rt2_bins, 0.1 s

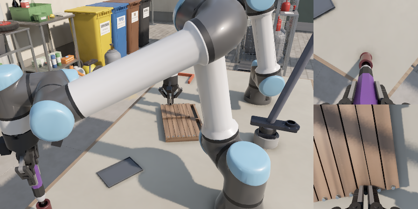R 488 -143 811, -1 0 -100, 97 26 -1, 6. L 590 674 963, 1 -1 -100, -55 83 -1, 27. Camera 72 1046 1454, 34 -82 -47, -93 -38 -2

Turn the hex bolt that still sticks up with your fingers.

0 128 128 128 128 128 128 255 128 128 123 128 128 128 204
